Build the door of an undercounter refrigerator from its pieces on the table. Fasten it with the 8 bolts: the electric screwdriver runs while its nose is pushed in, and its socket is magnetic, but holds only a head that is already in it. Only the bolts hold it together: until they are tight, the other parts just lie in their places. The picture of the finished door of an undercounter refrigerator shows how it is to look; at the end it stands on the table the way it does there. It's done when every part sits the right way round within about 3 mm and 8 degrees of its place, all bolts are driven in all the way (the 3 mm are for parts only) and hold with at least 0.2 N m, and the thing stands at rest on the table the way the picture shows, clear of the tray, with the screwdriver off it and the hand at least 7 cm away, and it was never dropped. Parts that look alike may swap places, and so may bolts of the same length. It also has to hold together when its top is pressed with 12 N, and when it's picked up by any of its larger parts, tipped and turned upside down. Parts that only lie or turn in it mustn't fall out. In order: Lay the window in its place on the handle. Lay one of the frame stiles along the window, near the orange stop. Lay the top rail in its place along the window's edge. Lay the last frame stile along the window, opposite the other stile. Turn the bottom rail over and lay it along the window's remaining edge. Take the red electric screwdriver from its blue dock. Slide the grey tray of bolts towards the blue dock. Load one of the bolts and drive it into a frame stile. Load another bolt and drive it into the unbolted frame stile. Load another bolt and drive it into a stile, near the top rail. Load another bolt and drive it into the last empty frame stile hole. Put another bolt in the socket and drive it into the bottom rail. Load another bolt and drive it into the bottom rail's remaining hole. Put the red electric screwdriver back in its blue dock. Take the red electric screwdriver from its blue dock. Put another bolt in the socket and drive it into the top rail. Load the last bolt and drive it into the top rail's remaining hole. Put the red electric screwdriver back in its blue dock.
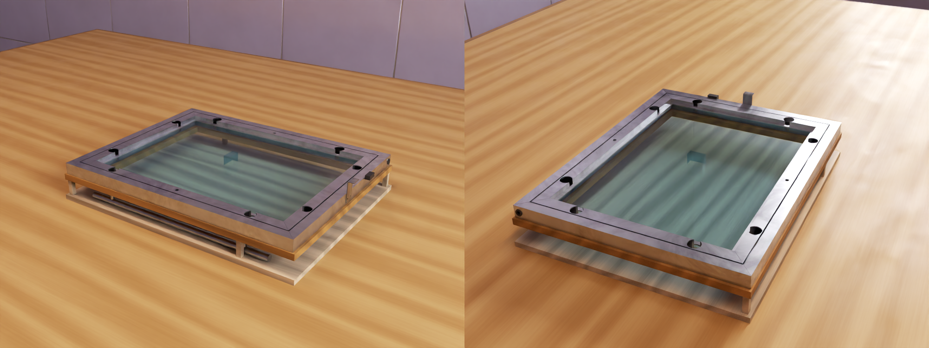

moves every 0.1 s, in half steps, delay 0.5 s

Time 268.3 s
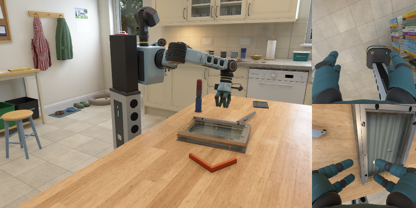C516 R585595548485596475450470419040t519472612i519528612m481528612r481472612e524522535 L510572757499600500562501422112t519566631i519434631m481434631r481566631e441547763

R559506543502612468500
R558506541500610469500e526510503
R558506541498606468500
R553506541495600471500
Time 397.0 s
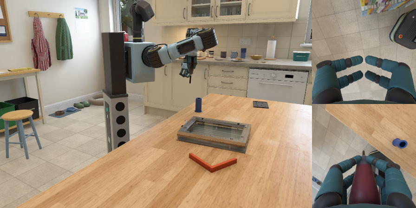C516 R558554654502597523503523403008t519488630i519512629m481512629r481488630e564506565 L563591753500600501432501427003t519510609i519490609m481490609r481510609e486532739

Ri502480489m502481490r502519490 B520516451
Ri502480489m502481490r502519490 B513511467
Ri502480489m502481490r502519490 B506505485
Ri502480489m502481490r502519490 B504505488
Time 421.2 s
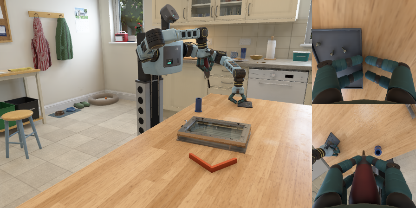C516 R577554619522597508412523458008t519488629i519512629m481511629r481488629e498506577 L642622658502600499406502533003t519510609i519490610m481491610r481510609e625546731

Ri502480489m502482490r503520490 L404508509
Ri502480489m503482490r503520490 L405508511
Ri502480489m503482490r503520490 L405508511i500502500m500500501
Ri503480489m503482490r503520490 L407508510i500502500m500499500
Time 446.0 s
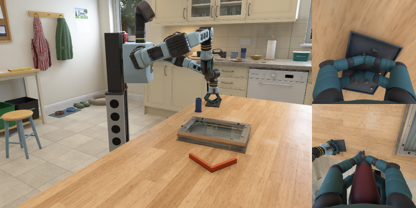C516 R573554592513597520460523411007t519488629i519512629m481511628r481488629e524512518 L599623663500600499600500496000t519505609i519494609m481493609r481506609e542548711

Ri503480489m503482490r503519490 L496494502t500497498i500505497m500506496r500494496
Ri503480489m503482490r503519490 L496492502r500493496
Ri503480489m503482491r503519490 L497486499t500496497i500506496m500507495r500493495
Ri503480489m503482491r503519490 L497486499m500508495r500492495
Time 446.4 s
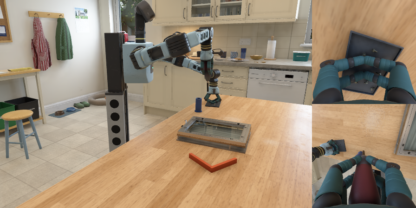C516 R573554592513597520460523411007t519488629i519512629m481511629r481488629e524512518 L599623663500600499600500496000t519505608i519495608m481494608r481506608e542548711

Ri503480489m503482491r503519490 L497488499t500495497i500507495m500508494r500492494
Ri503480489m503482491r503519490 L498492501t500495496i500507494
Ri503480489m503482490r503519490 Lm500509493r500491493
Ri503480489m503482490r503519490 Li500508494
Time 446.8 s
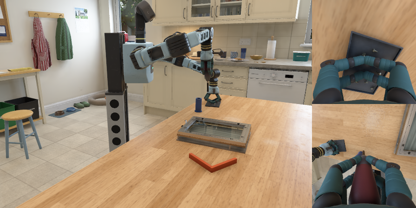C516 R573554592513597520460523411007t519488629i519512629m481511628r481488629e524512518 L599622663500600499600500496000t519505608i519495608m481494608r481505608e542548712

Ri503480489m503482491r503519490
Ri503480489m503482491r503519490
Ri503480489m503482491r503519490
Ri503480489m503482491r503519490
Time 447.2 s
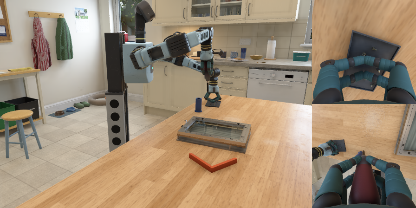C516 R573554592513597520460523411007t519488629i519512629m481511629r481488629e524512518 L599620663500600498600500496000t519505608i519495608m481494608r481505608e542547712

Rt498511495i503480489m503482490r503519490
Ri503480489m503482490r503519490
Ri503480489m503482490r503519490
Ri503480489m503482490r503519490
Ri503480489m503482490r503519490
Ri503480489m503482490r503519490
Ri503480489m503482490r503519490
Ri503480489m503482490r503519490
Ri503480489m503482490r503519490
Ri503480489m503482491r503519490
Ri503480489m503482491r503519490
Ri503480489m503482490r503519490
Ri503480489m503482490r503519490 L497498499
Ri503480489m503482490r503519490 L495498489500502500500
Ri503480489m503482490r503519490 L489498477500506500500
Ri503480489m503482490r503519490 L482498460500512500500
Ri503480489m503482490r503519490 L479496448500516500500e512496474
Ri503480489m503482490r503519490 L475496441500518500500
Ri503480489m503482490r503519490 L474496437500518500500
Ri503480489m503482490r503519490 L472498438500518500500
Ri503480489m503482490r503519490 L472498438500518500500
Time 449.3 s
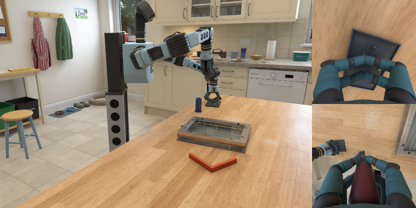C516 R573554592513597520460523411007t519488629i519512629m481511628r481488629e524512518 L598620661499600498600501495000t519505608i519495608m481494608r481505608e543547711

Ri503480489m503482490r503519490 L470500439500518500500
Ri503480489m503482490r503519490 L472502438500518500500
Ri503480489m503482490r503519490 L475504443500516500500
Ri503480489m503482490r503519490 L479506452500514500500
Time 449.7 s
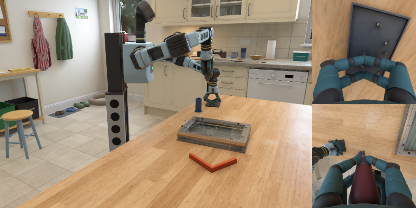C516 R573554592513597520460523411007t519488629i519512629m481511628r481488629e524512518 L595620652499600499599501485000t519505608i519495608m481494608r481505608e544547707

Ri503480489m503482490r503519490 L485510469499510498500
Ri503480489m503482490r503519490 L491514487
Ri503480489m503482490r503519490 L495512498
Ri503480489m503482490r503519490
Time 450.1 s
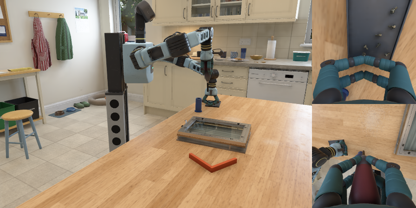C516 R573554592513597520460523411007t519488629i519512629m481511628r481488629e524512518 L590620641499600499597501475000t519505608i519495608m481494608r481505608e546548701

Ri503480489m503482490r503519490 L498502501
Ri503480489m503482490r503519490
Ri503480489m503482490r503519490
Ri503480489m503482490r503519490
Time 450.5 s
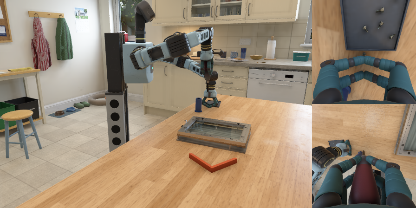C516 R573554592513597520460523411007t519488629i519512629m481511628r481488629e524512518 L587622635499600500595500468000t519505608i519495608m481494608r481505608e547549697

Rt499511495i503480489m503482490r503519490
Ri503480489m503482490r503519490
Ri503480489m503482490r503519490
Ri503480489m503482491r503519490
Ri503480489m503482491r503519490
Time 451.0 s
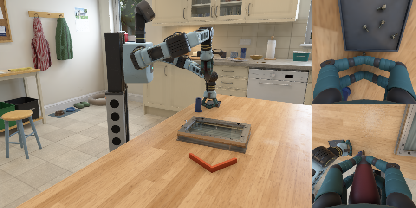C516 R573554592513597520460523411007t519488629i519512629m481511628r481488629e524512518 L587623635500600499595500468000t519505608i519495608m481494608r481505608e547550697

Ri503480489m503482491r503519490
Ri503480489m503482491r503519490
Ri503480490m503482491r503519490
Ri503480489m503482490r503519490
Ri503480489m503482490r503519490
Ri503480489m503482491r503519490
Ri503480489m503482491r503519490
Ri503480489m503482491r503519490
Ri503480490m503482491r503519490
Ri503480490m503482491r503519490
Ri503480489m503482490r503519490
Ri503480489m503482490r503519490
Ri503480489m503482490r503519490
Ri503480489m503482491r503519490
Ri503480489m503482491r503519490 Lm500509494
Ri503480489m503482491r503519490
Ri503480489m503482491r503519490
Ri503480489m503482490r503519490
Ri503480489m503482490r503519490
Ri503480489m503482491r503519490
Ri503480489m503482491r503519490 L498498505i500507495r500492494
Ri503480489m503482491r503519490 L499498507501500502500m500508494
Ri503480489m503482491r503519490 L500498509
Ri503480489m503482490r503519490 L500498509
Ri503480489m503482490r503519490 L501498506
Ri503480489m503482491r503519490 L502498508
Ri503480489m503482491r503519490
Ri503480489m503482491r503519490
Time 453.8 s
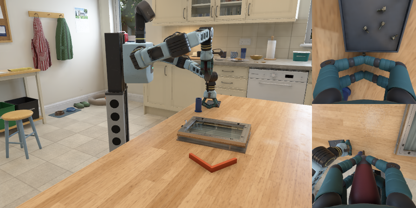C516 R573554592513597520460523411007t519488629i519512629m481511628r481488629e524512518 L588623635499600499595501468000t519505608i519495608m481494609r481505608e546550697

Ri503480489m503482491r503519490 L501500506
Ri503480489m503482490r503519490
Ri503480489m503482490r503519490
Ri503480489m503482491r503519490
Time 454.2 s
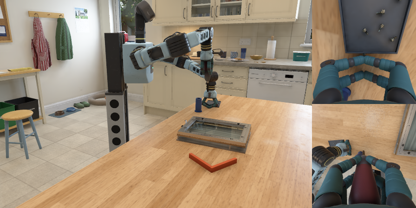C516 R573554592513597520460523411007t519488629i519512629m481511628r481488629e524512518 L588623636499600500595501468000t519505608i519495608m481494609r481505608e546550697

Ri503480489m503482491r503519490
Ri503480489m503482491r503519490
Ri503480489m503482491r503519490 L497498504t500493495i500510492m500511491r500489491
Ri503480489m503482490r503519490 Lt500491492i500513488m500514487r500486487
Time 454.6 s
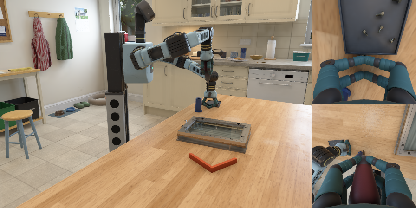C516 R573554592513597520460523411007t519488629i519512629m481511628r481488629e524512518 L588623636499600500595501468000t519505608i519495608m481494609r481505608e546550697

Ri503480489m503482490r503519490 L498498501
Ri503480489m503482491r503519490 L497496499i500514488m500514487r500486487
Ri503480489m503482491r503519490 L496494497
Ri503480489m503482491r503519490 L494488496m500514488
Ri503480489m503482491r503519490 L494486496
Ri503480489m503482490r503519490 L496482495
Ri503480489m503482490r503519490 L496484497
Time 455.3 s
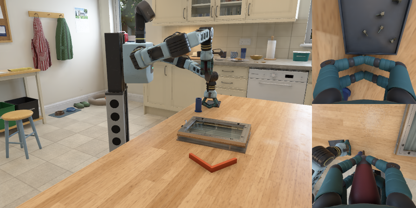C516 R573554592513597520460523411007t519488629i519512629m481511628r481488629e524512518 L588623636499600500595501468000t519505608i519495608m481495608r481505608e546550697

Ri503480489m503482491r503519490
Ri503480489m503482491r503519490
Ri503480489m503482491r503519490
Ri503480489m503482491r503519490
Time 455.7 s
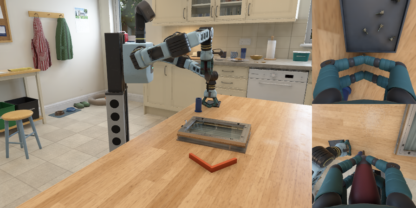C516 R573554592513597520460523411007t519488629i519512629m481511628r481488629e524512518 L588621636499600499595501468000t519505608i519495608m481495608r481505608e547549697

Ri503480489m503482490r503519490
Ri503480489m503482490r503519490
Ri503480489m503482491r503519490
Ri503480489m503482491r503519490
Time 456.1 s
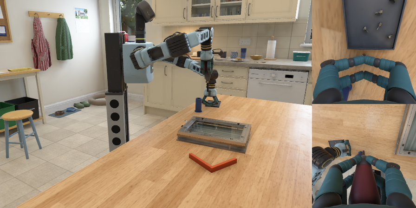C516 R573554592513597520460523411007t519488629i519512629m481511628r481488629e524512518 L588620635499600500595501468000t519505608i519495608m481495608r481505608e547548697

Ri503480489m503482491r503519490
Ri503480489m503482491r503519490
Ri503480489m503482490r503519490
Ri503480489m503482490r503519490
Ri503480489m503482491r503519490
Ri503480489m503482491r503519490
Ri503480489m503482491r503519490
Ri503480489m503482491r503519490
Ri503480489m503482490r503519490
Ri503480489m503482490r503519490
Ri503480489m503482491r503519490
Ri503480489m503482491r503519490
Ri503480489m503482491r503519490
Ri503480489m503482491r503519490
Ri503480489m503482491r503519490
Ri503480489m503482490r503519490
Ri503480489m503482490r503519490
Ri503480489m503482491r503519490
Ri503480489m503482491r503519490
Ri503480489m503482491r503519490
Ri503480489m503482491r503519490
Ri503480489m503482491r503519490
Ri503480489m503482490r503519490
Ri503480489m503482490r503519490
Ri503480489m503482491r503519490
Ri503480489m503482491r503519490
Ri503480489m503482491r503519490
Ri503480489m503482491r503519490
Ri503480489m503482491r503519490
Ri503480489m503482490r503519490
Ri503480489m503482490r503519490
Ri503480489m503482491r503519490
Ri503480489m503482491r503519490
Ri503480489m503482491r503519490
Ri503480489m503482491r503519490
Ri503480489m503482491r503519490
Ri503480489m503482490r503519490
Ri503480489m503482490r503519490
Ri503480489m503482491r503519490
Ri503480489m503482491r503519490
Ri503480489m503482491r503519490
Ri503480489m503482491r503519490
Ri503480489m503482491r503519490
Ri503480489m503482490r503519490
Ri503480489m503482490r503519490
Ri503480489m503482491r503519490
Ri503480489m503482491r503519490 L498498501
Ri503480489m503482491r503519490 L498498501499478498500e501494497
Ri503480489m503482491r503519490 L500498500499446498500
Ri503480489m503482491r503519490 L498498501500416500500
Ri503480489m503482490r503519490 L498500501500396500500
Ri503480489m503482490r503519490 L496500502500388500500
Ri503480489m503482491r503519490 L496500502500384500500e499506498
Ri503480489m503482491r503519490 L496498502500382500500
Ri503480489m503482491r503519490 L499498503500382500500i499514488
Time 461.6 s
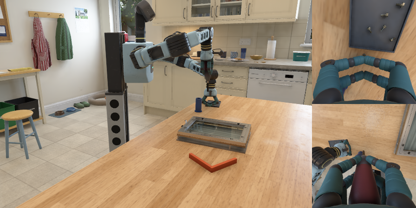C516 R573554592513597520460523411007t519488629i519512629m481511628r481488629e524512518 L588619635499600499599500486000t519505608i519495608m481495608r481505608e547548697

Ri503480489m503482491r503519490 L498498501500382500500i499514488
Ri503480489m503482491r503519490 L498500501500382500500i499514488
Ri503480489m503482490r503519490 L498500501500388500500
Ri503480489m503482490r503519490 L498498501500396500500e501506497
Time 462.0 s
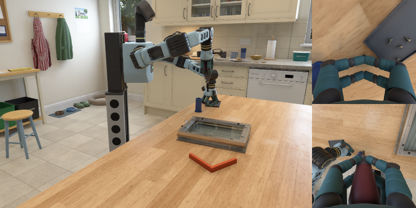C516 R573554592513597520460523411007t519488629i519512629m481511628r481488629e524512518 L588620634500600499587501549000t519505608i519495608m481495608r481505608e546549697

Ri503480489m503482491r503519490 L498494505498420505500
Ri503480489m503482491r503519490 L496492511494448510500
Ri503480489m503482491r503519490 L495488518488470517500i499514488
Ri503480489m503482491r503519490 L495484522485478523500i499514488
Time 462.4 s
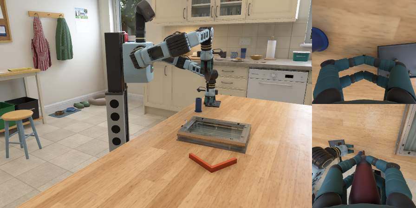C516 R573554592513597520460523411007t519488629i519512629m481511628r481488629e524512518 L589620634501600499534500594000t519505608i519495608m481495608r481505608e546551697

Ri503480489m503482491r503519490 L494482525480478528500i499514488
Ri503480489m503482491r503519490 L493480526479476530500i499514488
Ri503480489m503482491r503519490 L491482527477474531500i499514488
Ri503480489m503482491r503519490 L491482527477474531500i499514488
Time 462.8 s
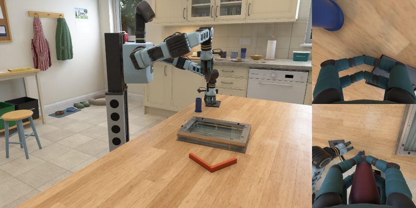C516 R573554592513597520460523411007t519488629i519512629m481511628r481488629e524512518 L589619635498600497490502600000t519505608i519495608m481495608r481505608e546552698

Ri503480489m503482491r503519490 L490484525476474532500i499514488
Ri503480489m503482491r503519490 L490484525478476533500i499514488
Ri503480489m503482491r503519490 L490484525477476531500i499513488
Ri503480489m503482491r503519490 L488486526477476531500i499513488
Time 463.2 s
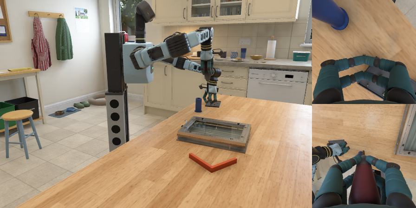C516 R573554592513597520460523411007t519488629i519512629m481511628r481488629e524512518 L588616639483597485476511596000t519505608i519495608m481495608r481505608e544553702

R497498504i503480489m503482491r503519490 L488486526477474531500i499513488
R496498511i503480489m503482491r503519490 L487486524476474534500i499513488
R499502530i503480489m503482491r503519490 L487486524478474533500i499513488
R500506554i503480489m503482491r503519490 L489488523477474531500i499513488
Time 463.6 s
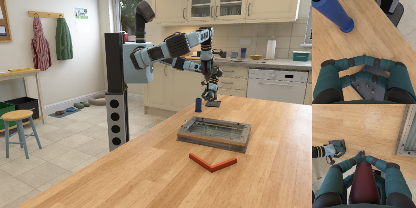C516 R573554592513597520460523411007t519488629i519512629m481511628r481488629e524512518 L587613643469590468459517589000t519505608i519495608m481495608r481505608e542555706

R500510582i503480489m503482491r503519490 L489488523477474531500i499513488
R500512605i503480489m503482491r503519490 L487490524477474531500i499513488
R498514619i503480489m503482491r503519490 L487490524477474531500i499513488
R499516625i503480489m503482491r503519490e556486595 L486490522476476532500i499513488e484514512
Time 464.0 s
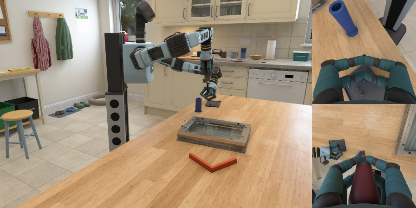C516 R573554593513597520460523411007t519488629i519512629m481511628r481488629e524512518 L585611647459577451442519579000t519505608i519495608m481495608r481505608e540557709

R500518627502500499500i503480489m503482491r503519490 L486492520476476532500i499513488
R499520625i503480489m503482491r503519490 L487492520477476531500t500491493i499513488
R500518623i503480489m503482491r503519490 L486494518477474531500i499513488
R499516621i503480489m503482491r503519490 L486494518479476530500i499513488
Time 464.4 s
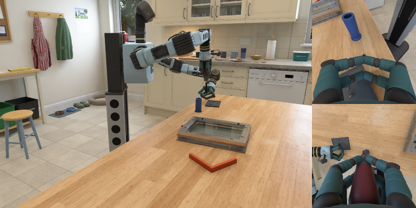C516 R574556607512597519460523411007t519488629i519512629m481511628r481488629e530511526 L583609650455562435427516567000t519505608i519495608m481495608r481505608e537560712

R499514607i503480489m503482491r503519490 L487494515480478528500i499513488
R499510589i503480489m503482491r503519490 L488496512485482523500i499513488
R500506560i503480490m503482491r503519490 L492498506489488514500i499514488
R501502533i503480490m503482491r503519490 L494498501495494507500i499514488
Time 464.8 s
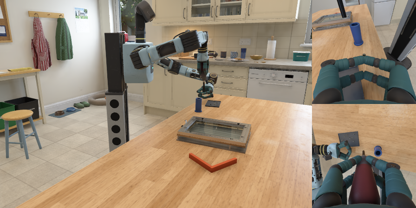C516 R574560628512597519460522411007t519488629i519512629m481511628r481488629e539509543 L582607654456543421416510553000t519504608i519495608m481495608r481505608e534563715

Ri503480489m503482491r503519490
R499498503i503480489m503482491r503519490 L496498497
R497496499502500499500i503480489m503482491r503519490
Ri503480489m503482491r503519490 L497498499500500500500i499513487
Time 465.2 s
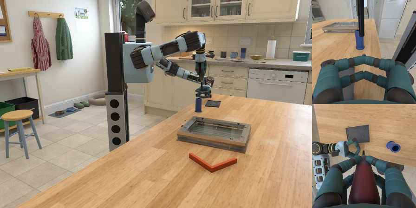C516 R574563647512597519460522411007t519488629i519512629m481511628r481488629e544510561 L580606657461528412409501541000t519504608i519495608m481495608r481505608e529567718

Ri503480489m503482491r503519490 L497498499i499513487
Ri503480489m503482491r503519490 Li499513487
Ri503480489m503482491r503519490 Li499513487
Ri503480489m503482491r503519490 Li499514487
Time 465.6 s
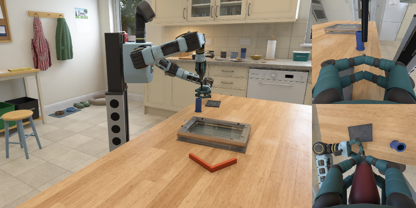C516 R575563650512597520460523411007t519488629i519512629m481511628r481488629e544510565 L580606657462525411408500540000t519504608i519496608m481495608r481505608e528568718

Ri503480489m503482491r503519490 Li499514487
Ri503480489m503482491r503519490 Li499513487
Ri503480489m503482491r503519490 Li499513487
Ri503480489m503482491r503519490 Li499514487
Ri503480489m503482491r503519490 Li499514487
Ri503480489m503482491r503519490 Li499514487
Ri503480489m503482491r503519490 Li499514487
Ri503480489m503482491r503519490 Li499514487
Ri503480489m503482491r503519490 Li499514487
Ri503480489m503482491r503519490 Li499514487
Ri503480489m503482491r503519490 Li499514487
Ri503480489m503482491r503519490 Li499514487
Ri503480489m503482491r503519490 Li499514487
Ri503480489m503482491r503519490 Li499514487
Ri503480489m503482491r503519490 Li499514487
Ri503480489m503482491r503519490 Li499514487
Ri503480489m503482491r503519490 Li499514487
Ri503480489m503482491r503519490 Li499514487
Ri503480489m503482491r503519490 Li499514487
Ri503480489m503482491r503519490 Li499514487
Ri503480489m503482491r503519490 Li499514487
Ri503480489m503482491r503519490 Li499514487
Ri503480489m503482491r503519490 Li499514487
Ri503480489m503482491r503519490 Li499514487
R497498499i503480489m503482491r503519490 Li499514487
R498504501i503480489m503482491r503519490 Li499514487
R501512502i503480489m503482491r503519490 Li499514487
R502518504i503480489m503482491r503519490 Li499514487
R502522504i503480489m503482491r503519490 Li499514487
R502520504i503480489m503482491r503519490 Li499514487
R501514502i503480489m503482491r503519490 Li499514487
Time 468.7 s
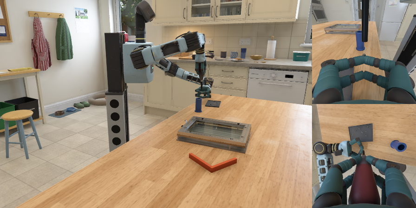C516 R575563650513597520460524411007t519488629i519512629m481511628r481488629e544510565 L580606657462525411408500540000t519504608i519496608m481495608r481505608e528568718

R500508500i503480489m503482491r503519490 Li499514487
R499504498502502499500i503480489m503482491r503519490 Li499514487
R498502496503520505500i503480489m503482491r503519490 Li499514487
R496500495505544511500i503480490m503482491r503519491 Li499514487
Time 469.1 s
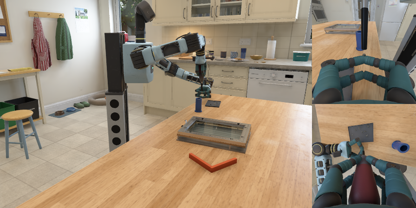C516 R575567651512597520460523411007t519488629i519512629m481511628r481488629e545512566 L580606657462525411408500540000t519504608i519496608m481495608r481505608e528568718

R494500496507562514500i503480490m503482491r503519491e498490505 Li499514487
R493498499507572514500i503480489m503482491r503519490 Li499514487
R495496503508574516500i503480489m503482491r503519490 Li499514487
R498496505508574516500i503480489m503482491r503519490 Li499514487
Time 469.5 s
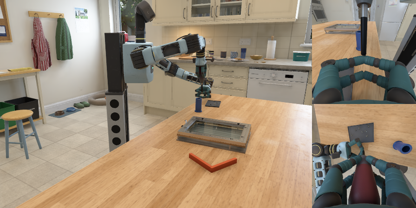C516 R576569651513597520459524412007t519488629i519512629m481511628r481488629e545513566 L580606657462525411408500540000t519504608i519496608m481495608r481505608e528568718

R502496504508574516500i503480490m503482491r503519490 Li499514487
R504496500508572516500i503480489m503482491r503519490 Li499514487
R502498495508572516500i503480489m503482491r503519490 Li499514487
R501498493508574516500i503480489m503482491r503519490 Li499514487
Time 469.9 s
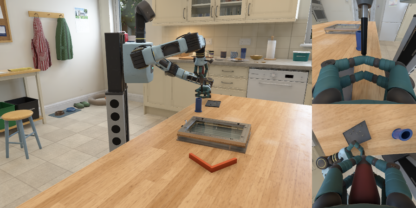C516 R575569651512597520429522433007t519488629i519512629m481511628r481488629e545512566 L580606657462525411408500540000t519504608i519496608m481495608r481505608e528568718

R496498491508574516500i503480490m503482491r503519491 Li499514486
R492498493508574516500i503480490m503482491r503519491 Li499514487
R494496496508574516500i503480490m503482491r503519490
R496496500508574516500i503481490m503483491r503519490 Li500513488r500486488
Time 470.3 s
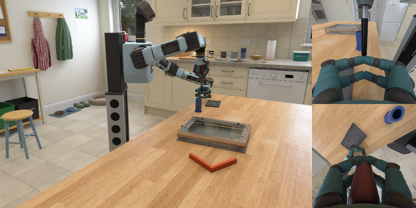C516 R576569652510598519406516471007t519488629i519512629m481511628r481488629e544510568 L580606657462525411408500540000t519504608i519496608m481495608r481505608e528568718

R499496503508574516500i503481489m503483491r503519490 Lt500492493i500512489m500513489r500487489
R498498501506574517500i503481489m503483491r503519490
R498498501506574517500i503481489m503483491r503519490 Li500513488
R497498499508572516500i503481490m503483491r503519490 Lt500493494i500511490m500512490r500488490
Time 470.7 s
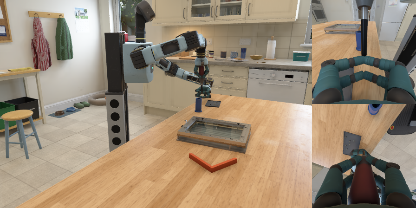C516 R576569651509598520401506514007t519488629i519511629m481511628r481488629e544510568 L580606657462525411408500540000t519504608i519496608m481495608r481505608e528568718

R497498499506552513500i503481490m503483491r503519490
R496498497504528507500i503481490m503483491r503519490 Lt500492494i500512490
Ri503481490m503483491r503519490 Li500512489m500513489r500487489
Ri503481490m503483491r503519490 Lt500494495i500510492m500511492r500489492
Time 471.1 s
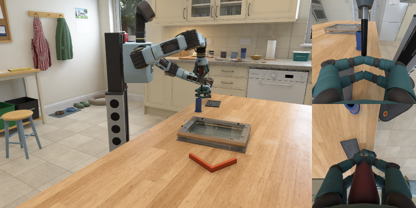C516 R576569651508598520417496556007t519488629i519511629m481511628r481488629e543508568 L580606657462525411408500540000t519504608i519495608m481495608r481505608e528568718

Ri503481490m503483491r503519490
Ri503481490m503483491r503519490 Lt500495497i500507494m500508494r500492494
Ri503481490m503483491r503519490 Lt500497498i500505496m500506496r500494496
Ri503481490m503483491r503519490 Lt500498499i500503498m500504498r500496498
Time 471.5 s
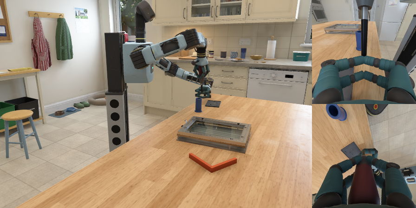C516 R576570651507598521436489576007t519488629i519511629m481511628r481488629e543507569 L580606657462525411408500540000t519504608i519496608m481495608r481505608e528568718

Ri503481490m503483491r503519490 Li500503497m500504497r500496497
Ri503481490m503483491r503519490 Lm500505496r500495496
Ri503481490m503483491r503519490 Lt500497498i500505496m500506495r500494495
Ri503481490m503483491r503519490
Ri503481490m503483491r503519490 Lt500496497i500506495m500507495r500493495
Ri503481490m503483491r503519490
Ri503481490m503483491r503519490 Li500507494m500508494r500492494
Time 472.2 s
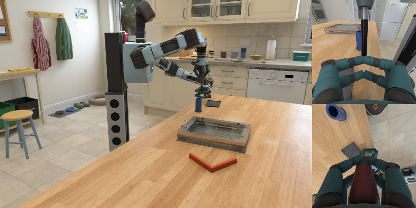C516 R576570651507598521437489577007t519488629i519511629m481511628r481488629e543507569 L580606657462525411408500540000t519504608i519495609m481494609r481505609e528568718

Ri503481490m503483491r503519490 Lt500495496m500509493r500491493
Ri503481490m503483491r503520490 Li500508493
Ri503481490m503483491r503520490 Li500509493m500510493
Ri503481490m503483491r503519490 Lt500494495i500509492m500510492r500490492
Ri503481490m503483491r503519490 Lm500511491r500489491
Ri503481490m503483491r503519490 Lt500493495i500510491
Ri503481490m503483491r503520490 Lm500512490r500488490
Ri503481490m503483491r503520490 Lt500493494i500511490
Ri503481490m503483491r503520490 Li500512489m500513489r500487489
Ri503481490m503483491r503520490 Lt500492494
Ri503481490m503483491r503520490 Lt500492493i500513488m500513488r500486488
Ri503481490m503483491r503520490 Lm500514488
Ri503481490m503483491r503520490 Lt500491492i500514487m500514487r500486487
Ri503481490m503483491r503520490
Ri503481490m503483491r503520490
Ri503481490m503483491r503520490 Li500513488m500514488
R497496499i503481490m503483491r503520490 Lt500496497i500507495m500507495r500493495
Ri503481490m503483491r504520490 Lt500501500i500499500m500499500r500501500
Ri503481490m503483491r504520490 Lt500503500i500497500m500498500r500503500
Ri503481490m503483491r504520490 Lt500505500i500495500m500496500r500504500
Ri503481490m503483491r504520490 Lt500511500i500489500m500491499r500509499
Ri503481490m503483491r504520490 Lt500511501m500492500
Ri503481490m503483491r504520490 Li500493500r500507500
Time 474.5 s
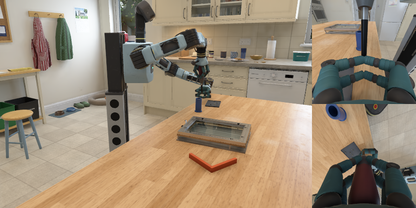C516 R576570651508598521437489576007t519488629i519511629m481511628r481488629e543507569 L580606657462525411408500540000t519504608i519495609m481494609r481505609e528568718

Ri503481490m503483491r504520490 Lt500502500
Ri503481490m504483491r504520490
Ri503481490m504483491r504520490 Lt500499500m500499500
Ri503481490m504483491r504520490
